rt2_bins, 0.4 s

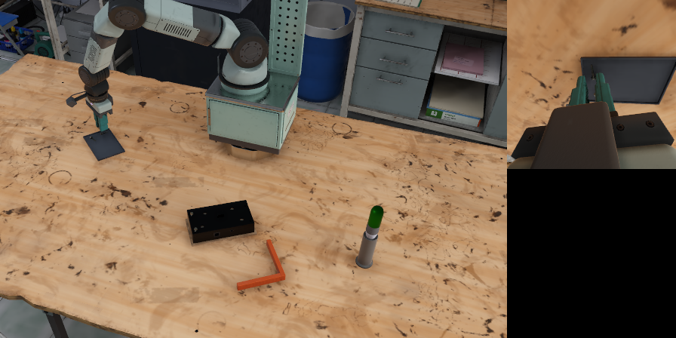R 130 -505 43, -6 -9 -99, 52 85 -11, 15. Camera 1398 423 1161, -72 -21 -66, -30 95 3

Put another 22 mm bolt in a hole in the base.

0 136 123 112 128 128 128 214
